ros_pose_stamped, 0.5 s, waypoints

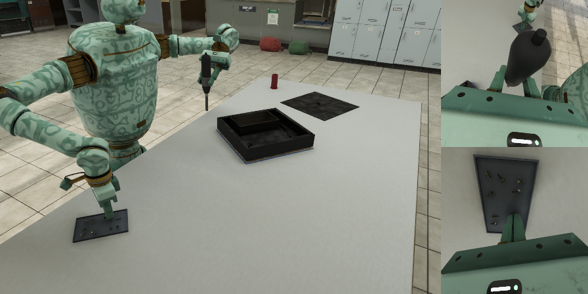R 460 -478 784, 2 1 -100, -89 45 -1, 2. L 500 13 1056, 0 -77 -64, -100 0 0, 35. Base. Camera 1085 -910 1407, -43 75 -50, 87 49 0
right_pose: {position: {x: 0.4604, y: -0.4775, z: 0.7845}, orientation: {x: -0.522, y: 0.853, z: 0.000, w: 0.010}}
right_gripper: {position: 0.0016}
left_pose: {position: {x: 0.5002, y: 0.0135, z: 1.0565}, orientation: {x: 0.641, y: -0.639, z: 0.302, w: 0.300}}
left_gripper: {position: 0.0348}
base: {forward: 0.0000, left: 0.0000, turn_left: 0.000}

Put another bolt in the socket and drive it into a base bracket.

right_pose: {position: {x: 0.4593, y: -0.4069, z: 0.8240}, orientation: {x: -0.700, y: 0.705, z: 0.004, w: 0.119}}
right_gripper: {position: 0.0000}
left_pose: {position: {x: 0.4999, y: 0.0140, z: 1.0562}, orientation: {x: 0.640, y: -0.639, z: 0.303, w: 0.301}}
left_gripper: {position: 0.0000}
base: {forward: -0.0001, left: -0.0002, turn_left: -0.001}
